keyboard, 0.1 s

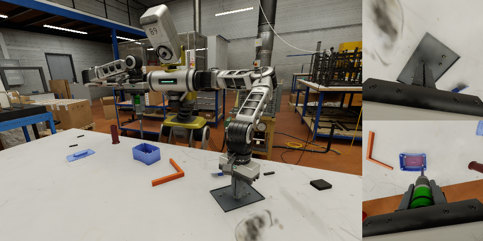R -209 160 792, 0 100 0, -90 0 43, 35. L 160 382 452, 0 100 0, -63 0 77, 2. Base. Camera 406, -1 28 96, 100 5 0

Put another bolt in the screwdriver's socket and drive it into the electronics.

R> x10 L> a8 r7 w5 k1 e2 j2 x2
